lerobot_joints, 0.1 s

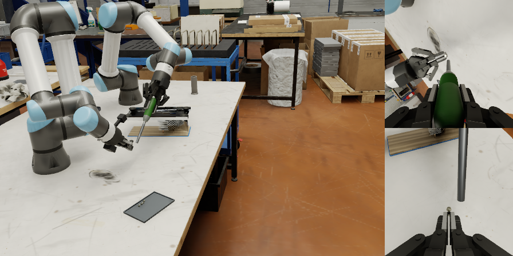R joints -48 -12 147 104 53 47, 387 -365 88, 18 70 -69, 97 -25 -1, 2. L joints 36 27 93 140 50 5, 443 -220 211, -17 -68 -71, 56 53 -64, 30. Camera 982 -1584 703, -24 89 -38, 97 24 -4
{"right_j1.pos": -47.8, "right_j2.pos": -12.3, "right_j3.pos": 146.7, "right_j4.pos": 104.5, "right_j5.pos": 52.9, "right_j6.pos": 46.9, "right_grip.pos": 2, "left_j1.pos": 36.1, "left_j2.pos": 26.7, "left_j3.pos": 93.2, "left_j4.pos": 139.9, "left_j5.pos": 49.5, "left_j6.pos": 5.4, "left_grip.pos": 35}

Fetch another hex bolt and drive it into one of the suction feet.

{"right_j1.pos": -47.8, "right_j2.pos": -12.2, "right_j3.pos": 146.7, "right_j4.pos": 104.5, "right_j5.pos": 52.9, "right_j6.pos": 46.8, "right_grip.pos": 0, "left_j1.pos": 36.1, "left_j2.pos": 26.7, "left_j3.pos": 93.3, "left_j4.pos": 140.0, "left_j5.pos": 49.5, "left_j6.pos": 5.4, "left_grip.pos": 0}
